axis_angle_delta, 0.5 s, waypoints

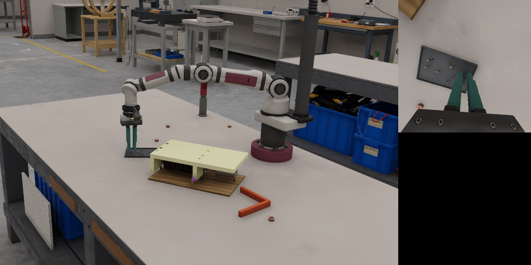R 492 -291 32, 0 0 -100, 96 -29 0, 11. Camera 1306 1280 699, -56 -77 -32, -81 58 4

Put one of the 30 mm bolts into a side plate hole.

position: 0.2 0.0 -1.1; rotation: -0.11 -0.99 -0.05 0.4
